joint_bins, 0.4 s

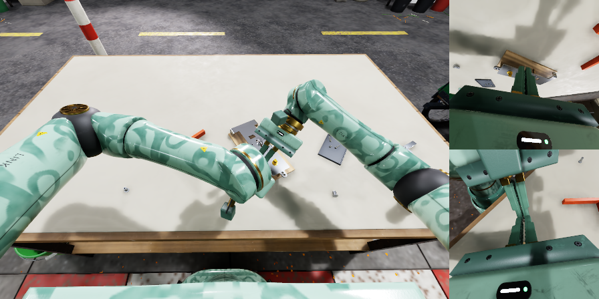R joints 57 32 -50 94 142 -119 -51, 415 -90 105, -50 55 -67, 63 76 15, 6. L joints 83 7 -96 118 75 -108 -75, 397 -73 98, 45 -22 -86, 64 76 14, 2. Torso joints 262. Base. Camera 171 -1 526, 58 -1 -81, -1 -100 0

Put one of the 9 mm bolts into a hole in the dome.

128 128 128 128 128 128 128 0 128 128 128 128 129 127 129 39 128 128 128 128
